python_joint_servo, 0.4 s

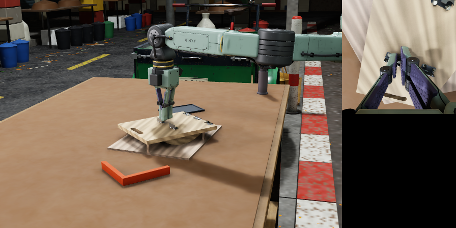R joints -54 96 90 80 84 91 87, 803 147 68, 0 0 -100, -92 39 0, 6. Torso joints 610. Base. Camera 386 1511 483, 27 -92 -28, -96 -27 -2
arm.servo_j([-0.949, 1.668, 1.570, 1.392, 1.471, 1.590, 1.527])
arm.gripper.move(0.006)
torso.move(0.610)
base.move(0.000, 0.000, 0.000)

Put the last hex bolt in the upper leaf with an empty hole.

arm.servo_j([-0.952, 1.662, 1.575, 1.401, 1.477, 1.583, 1.523])
arm.gripper.move(0.000)
